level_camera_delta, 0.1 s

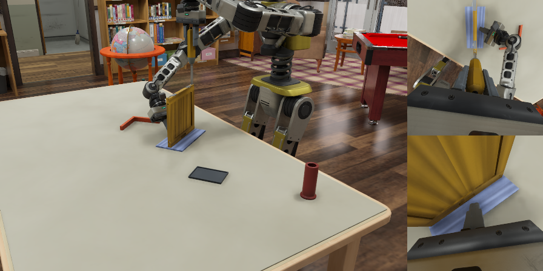R -124 592 1432, 47 70 -54, -75 -1 -66, 0. L -48 240 1508, 0 100 0, -80 0 60, 30. Base. Camera 613, 0 39 92, 100 0 0

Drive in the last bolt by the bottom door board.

R500505501501500500500 L499506499500500500471 B500500500
